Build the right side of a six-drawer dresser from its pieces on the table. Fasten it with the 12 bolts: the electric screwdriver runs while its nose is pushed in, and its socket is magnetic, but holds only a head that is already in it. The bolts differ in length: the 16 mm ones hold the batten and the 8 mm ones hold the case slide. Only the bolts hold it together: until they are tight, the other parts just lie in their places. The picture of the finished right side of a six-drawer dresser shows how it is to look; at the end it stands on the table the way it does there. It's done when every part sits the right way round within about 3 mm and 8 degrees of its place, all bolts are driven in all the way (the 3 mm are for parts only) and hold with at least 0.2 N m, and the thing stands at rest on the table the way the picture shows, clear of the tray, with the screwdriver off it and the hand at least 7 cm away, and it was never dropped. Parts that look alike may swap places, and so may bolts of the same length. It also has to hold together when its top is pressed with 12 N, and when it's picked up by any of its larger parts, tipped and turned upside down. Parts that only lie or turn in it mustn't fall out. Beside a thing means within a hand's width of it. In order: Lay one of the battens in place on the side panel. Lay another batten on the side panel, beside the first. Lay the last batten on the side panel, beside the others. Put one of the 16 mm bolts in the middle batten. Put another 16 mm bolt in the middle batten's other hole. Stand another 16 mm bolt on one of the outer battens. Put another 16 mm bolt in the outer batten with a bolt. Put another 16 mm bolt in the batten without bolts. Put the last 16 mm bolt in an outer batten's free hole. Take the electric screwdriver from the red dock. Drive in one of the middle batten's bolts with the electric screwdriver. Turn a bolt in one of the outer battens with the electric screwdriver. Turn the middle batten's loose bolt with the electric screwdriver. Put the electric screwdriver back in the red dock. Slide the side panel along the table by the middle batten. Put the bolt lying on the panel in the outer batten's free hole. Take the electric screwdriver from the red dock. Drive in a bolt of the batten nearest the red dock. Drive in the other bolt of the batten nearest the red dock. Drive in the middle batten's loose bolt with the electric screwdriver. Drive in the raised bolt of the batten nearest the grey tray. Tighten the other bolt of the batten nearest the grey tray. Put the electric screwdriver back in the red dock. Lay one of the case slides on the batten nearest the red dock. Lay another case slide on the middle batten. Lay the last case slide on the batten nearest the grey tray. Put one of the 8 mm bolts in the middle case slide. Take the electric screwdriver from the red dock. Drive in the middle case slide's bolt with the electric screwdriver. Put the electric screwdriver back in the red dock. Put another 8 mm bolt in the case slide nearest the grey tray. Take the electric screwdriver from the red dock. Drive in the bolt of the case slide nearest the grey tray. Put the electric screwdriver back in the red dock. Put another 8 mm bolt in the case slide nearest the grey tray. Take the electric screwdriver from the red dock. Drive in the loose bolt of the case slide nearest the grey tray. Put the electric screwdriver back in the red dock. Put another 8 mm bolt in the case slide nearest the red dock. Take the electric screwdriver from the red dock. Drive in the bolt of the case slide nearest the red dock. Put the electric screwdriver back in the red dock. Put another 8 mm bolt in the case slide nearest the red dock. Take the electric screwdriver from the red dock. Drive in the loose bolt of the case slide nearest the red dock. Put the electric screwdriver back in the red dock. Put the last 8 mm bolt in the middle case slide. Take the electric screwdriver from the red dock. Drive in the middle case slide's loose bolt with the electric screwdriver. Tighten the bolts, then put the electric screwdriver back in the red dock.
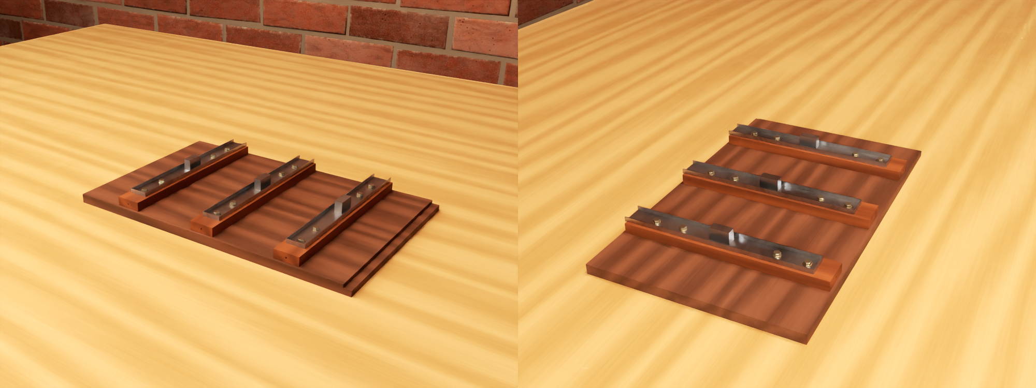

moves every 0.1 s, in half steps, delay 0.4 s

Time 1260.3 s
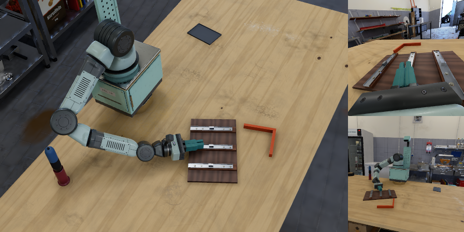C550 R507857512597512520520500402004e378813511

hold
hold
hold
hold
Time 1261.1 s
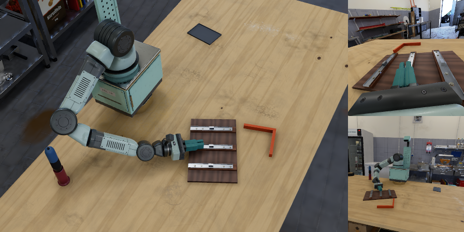C550 R508857512597513519520500402004e378813511

hold
hold
hold
hold
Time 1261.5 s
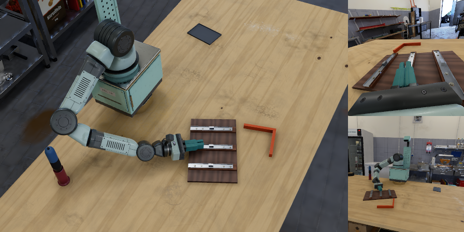C550 R508857512597512519520500402004e378813511

hold
hold
hold
hold
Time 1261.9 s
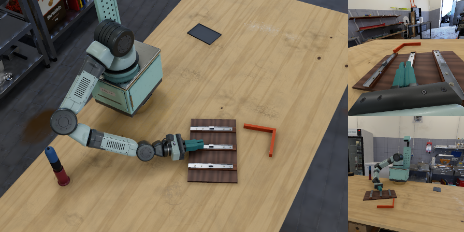C550 R508857512597512519520500402004e378813511

hold
hold
hold
hold
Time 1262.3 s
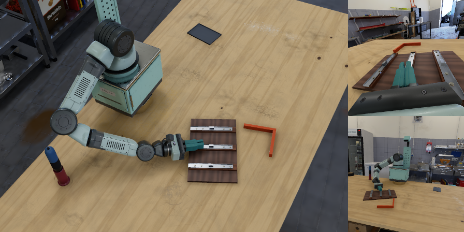C550 R508857512597512519520500402004e378813511

R500500500
hold
hold
hold
